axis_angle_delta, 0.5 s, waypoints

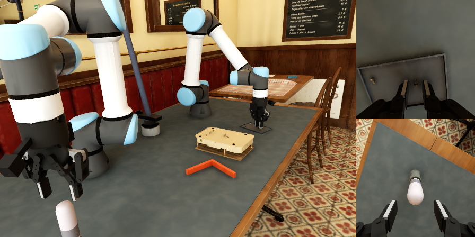R 473 -719 994, -1 1 -100, -89 -45 1, 61. L 487 336 795, 0 1 -100, 89 -46 0, 23. Camera 913 -887 1257, -59 74 -32, 79 61 -6

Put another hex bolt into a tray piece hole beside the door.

right position: 0.0 0.0 0.0; gripper: 6.1
left position: -0.5 -1.0 1.6; gripper: 2.3
